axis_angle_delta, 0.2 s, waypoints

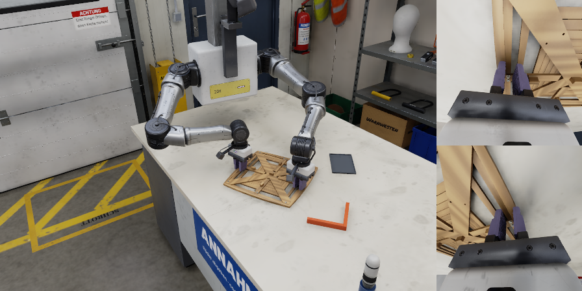R 443 -99 26, 0 0 -100, -91 -42 0, 17. L 659 63 26, 0 0 -100, -89 -45 0, 17. Base. Camera 1651 -569 896, -82 26 -51, 33 94 -6

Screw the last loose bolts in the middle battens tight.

right position: 0.0 0.0 0.0; rotation: 0.71 -0.32 0.63 0.1
left position: 0.0 0.0 -0.1; rotation: -0.04 0.20 -0.98 0.1
base: 0.0 0.0 0.0
